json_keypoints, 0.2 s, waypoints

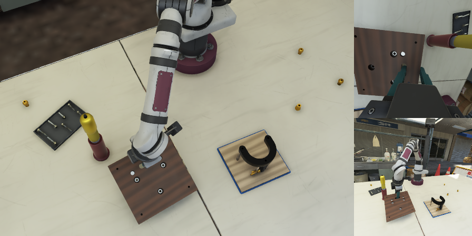R 315 -309 90, -33 -3 -94, -94 -10 33, 35. Camera 719 -395 1005, -45 21 -87, 43 90 0
{"arm": {"points": [354.0, -304.9, 203.7, 340.9, -306.0, 81.3, 288.8, -311.4, 99.4]}}

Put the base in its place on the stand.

{"arm": {"points": [353.6, -303.3, 209.3, 325.5, -306.2, 92.3, 306.6, -308.1, 98.6]}}
